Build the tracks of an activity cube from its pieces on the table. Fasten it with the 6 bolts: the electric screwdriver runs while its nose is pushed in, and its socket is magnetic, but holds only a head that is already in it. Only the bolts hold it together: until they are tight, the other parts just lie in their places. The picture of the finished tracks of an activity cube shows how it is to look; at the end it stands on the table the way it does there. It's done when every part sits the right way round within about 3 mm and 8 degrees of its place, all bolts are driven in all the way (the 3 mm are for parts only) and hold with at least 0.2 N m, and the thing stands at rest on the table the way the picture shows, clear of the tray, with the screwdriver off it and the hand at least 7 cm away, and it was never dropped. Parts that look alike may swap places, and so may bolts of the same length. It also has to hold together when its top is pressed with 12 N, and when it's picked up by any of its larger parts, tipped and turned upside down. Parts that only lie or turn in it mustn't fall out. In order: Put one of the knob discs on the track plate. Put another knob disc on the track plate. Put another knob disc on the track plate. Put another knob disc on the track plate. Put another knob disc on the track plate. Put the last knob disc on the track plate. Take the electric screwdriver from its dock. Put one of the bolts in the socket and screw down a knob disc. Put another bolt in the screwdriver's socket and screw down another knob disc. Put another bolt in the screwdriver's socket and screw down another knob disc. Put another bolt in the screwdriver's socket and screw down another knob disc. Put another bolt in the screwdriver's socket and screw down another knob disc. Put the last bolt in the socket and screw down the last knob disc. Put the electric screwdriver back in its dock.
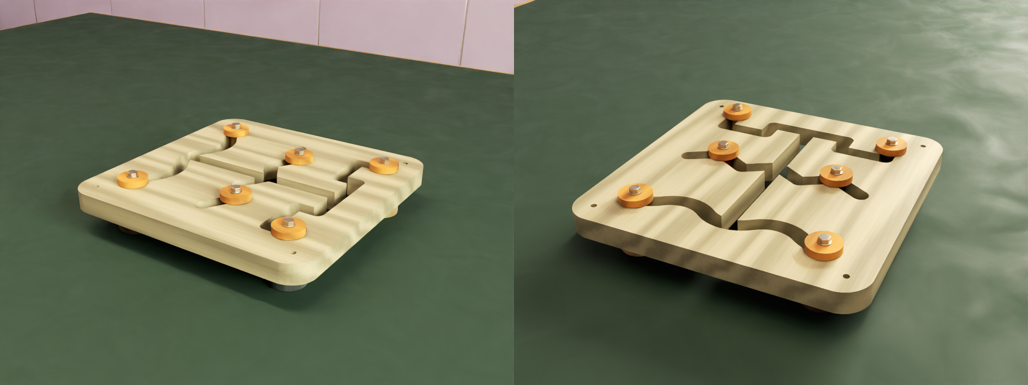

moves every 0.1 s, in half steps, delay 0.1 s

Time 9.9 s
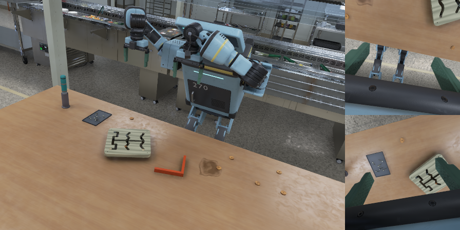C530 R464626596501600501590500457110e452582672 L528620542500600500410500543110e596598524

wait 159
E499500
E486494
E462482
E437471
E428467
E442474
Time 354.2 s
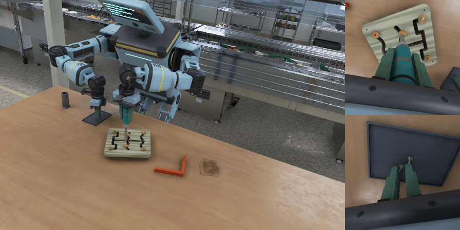C530 R417706582499600501510499599012e353637625 L464663513500600500410500543030e537618539

R505490490500534500500
R505494492500524500500e506494494
R504498495500518500500
R504498495500516500500e503508498
R505500497500516500500e504532502
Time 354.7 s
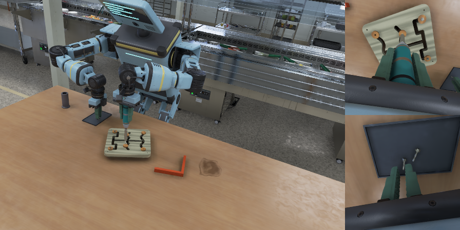C530 R418705580499600501533499594012e354638624 L464663513500600500410500543030e537618539

R508496495498516501500e512578514
R504498495498516501500e522614526
R498506497500516500500e525604527
R497510499500512500500e522572519
R498506501
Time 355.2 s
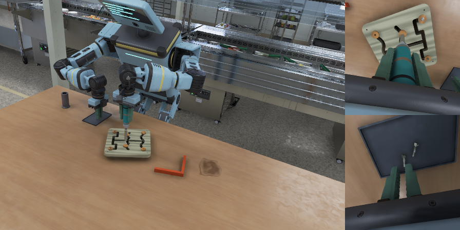C530 R418705579500600501547499589012e359660629 L464663513500600500410500543030e537618539

hold
hold
hold
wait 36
R500500500500496500500
R500500500500486500500
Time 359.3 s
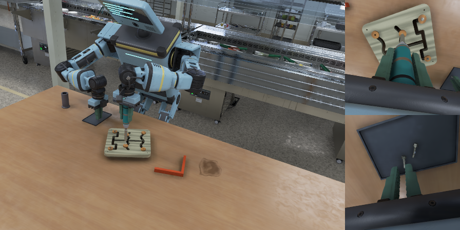C530 R418705579499600501546500589012e359661629 L464663513500600500410500543030e537618539

R500500500500468500500
R500498500500444500500
R500498500500424500500
R501500502500412500500
R502500499500406500500
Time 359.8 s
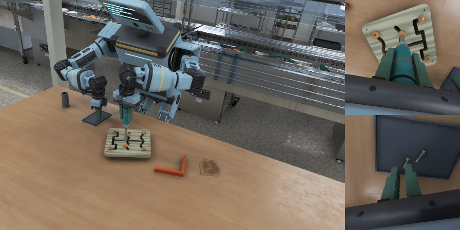C530 R419705579499600500491500600012e358657628 L464663513500600500410500543030e537618539

R501500502500404500500
R501498502500406500500
R501498502500408500500
R500498500500408500500
R498500501500408500500e494476494
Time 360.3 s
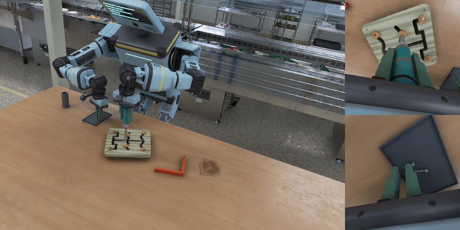C530 R419705580499600500417499556012e357653627 L464663513500600500410500543030e537618539

R498500501500408500500
R498498501500408500500
R498498501500408500500
R499498503500408500500
R501500502500410500500
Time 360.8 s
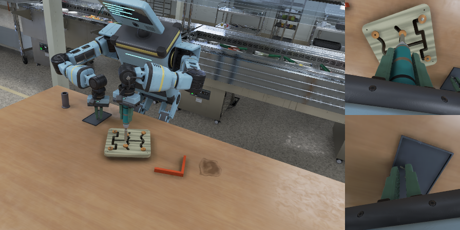C530 R418705581499600499404499473012e356647625 L464663513500600500410500543030e537618539

R500500500500410500500
R500498500500410500500e497478495
R500498500500412500500
R501500502500410500500
R501500502500410500500
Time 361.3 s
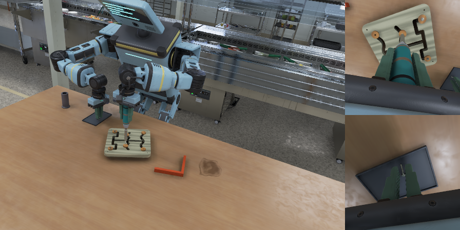C530 R418705581500600499456499410012e355643624 L464663513500600500410500543030e537618539

R498498501500412500500
R498498501500412500500
R501498502502412499500
R501500502502414499500e499482496
R500500500500414500500
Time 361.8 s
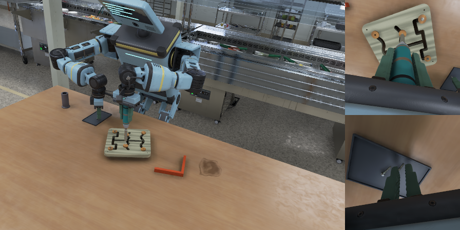C530 R417704580501600500537500407012e355639623 L464663513500600500410500543030e537618539

R497500499500414500500
R500498500500414500500
R500498500500414500500
R501498502500414500500
R501498502500416500500
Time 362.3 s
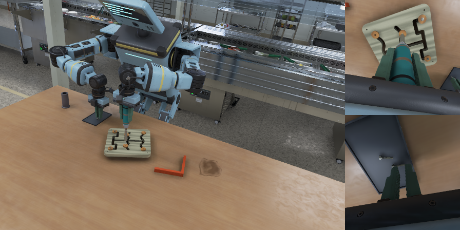C530 R417704580501600501593499463012e355636623 L464663513500600500410500543030e537618539

R500500500500418500500e499484496
R498502501500418500500
R498502501500418500500
R500502500500418500500
R500502500500422500500
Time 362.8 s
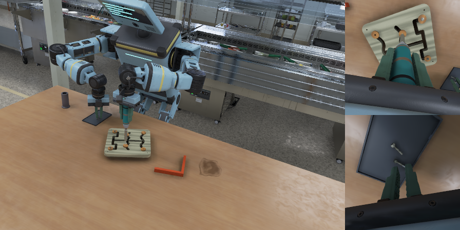C530 R418705580500600501592499539012e355633622 L464663513500600500410500543030e537618539

R501502502500426500500
R501502502500436500500
R501504502500452500500e502490496
R500504500500472500500
R500502500500488500500
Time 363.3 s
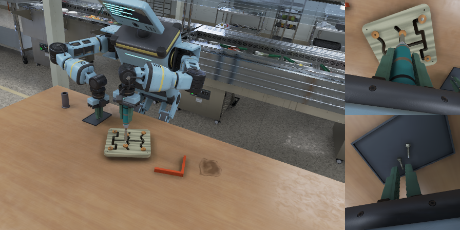C530 R418705580500600501561499579012e355631622 L464663513500600500410500543030e537618539

hold
hold
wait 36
R500504500 L499500503
R500510500 L501502504
R500510500 L501502504
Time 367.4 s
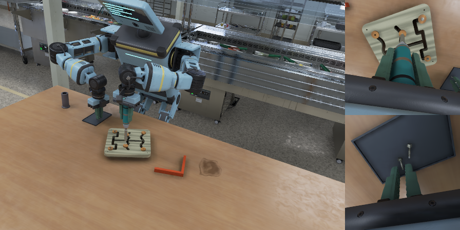C530 R418706580500600501560499580012e355632622 L464663513500600500410500543030e537619539

R500508500 L501502504
R500506500 L501502502
R500508500 L502504499
R500508500 L499506498
R500506500 L500506500
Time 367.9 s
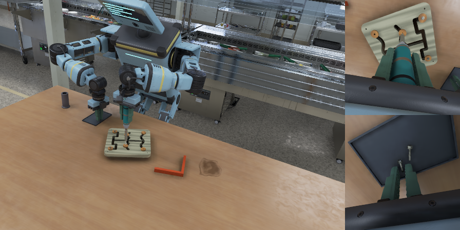C530 R418709580500600501560499580012e355633621 L464664514500600500410500543030e537619539

R500504500
L500502500
L500504500
L500506500
L500504500
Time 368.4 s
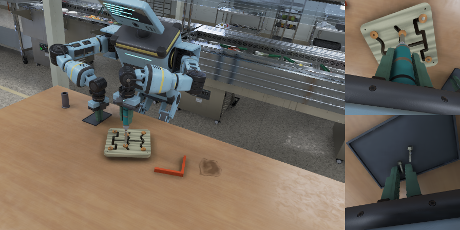C530 R418709580500600501560499580012e355634621 L464666514500600500410500543030e537620539

L502504499
L502504499
L500506500
L500508500
L500506500
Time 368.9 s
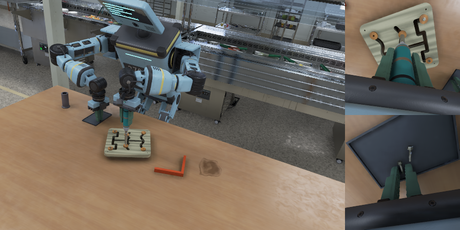C530 R418709580500600501560499580012e355634621 L464668514500600500410500543030e537621539

L500502500
L500500500
hold
hold
hold
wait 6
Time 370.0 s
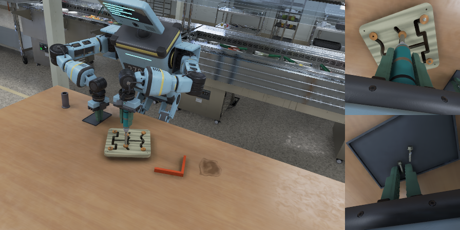C530 R418709580500600501560499580012e355634621 L464669514500600500410500543030e537621539

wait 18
R500500500500500500488
hold
hold
hold
hold
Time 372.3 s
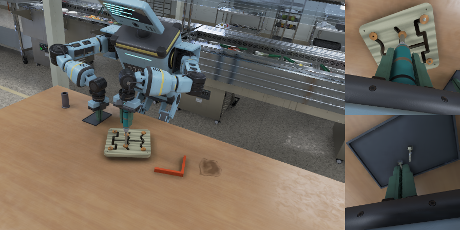C530 R418709580500600501560499580003e355634621 L464669514500600500410500543030e537621539

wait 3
L500502500
L500506500
R500498500 L501510502
R502486499 L499512503
R502470499500504500500 L499512503
R499450498500514500500
R499436496504528502500 L501510502
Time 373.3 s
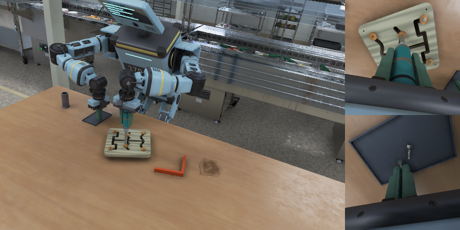C530 R419705580500600501562499578003e355630622 L464669514500600499410500543030e538622539

R505438485515550512500 L500510500e501498502
R510450472528570520500 L502510499
R519472466539576523500
R525488465546576520500 L502512499
R528494463548574514500 L500508500
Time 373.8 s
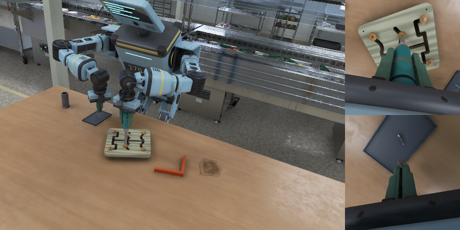C530 R421692574492596527595498533003e369626608 L464670514499600499410500543030e538621539

R529496460547574505500
R533498455544578498500
R538498449541580493500 L500510500
R542500444535582487500
R543502438528586484500
